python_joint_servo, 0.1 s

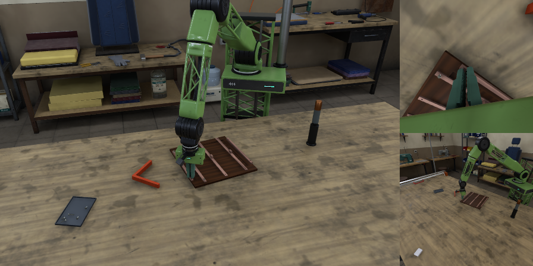R joints 11 56 102 1 21 170, 857 -152 15, 1 0 -100, -3 -100 0, 6. Torso joints 700. Base. Camera 1938 111 874, -85 -18 -50, -20 98 -1
arm.servo_j([0.190, 0.977, 1.789, 0.011, 0.364, 2.970])
arm.gripper.move(0.006)
torso.move(0.700)
base.move(0.000, 0.000, 0.000)

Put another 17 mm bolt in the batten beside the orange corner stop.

arm.servo_j([0.190, 0.977, 1.789, 0.008, 0.365, 2.972])
arm.gripper.move(0.000)
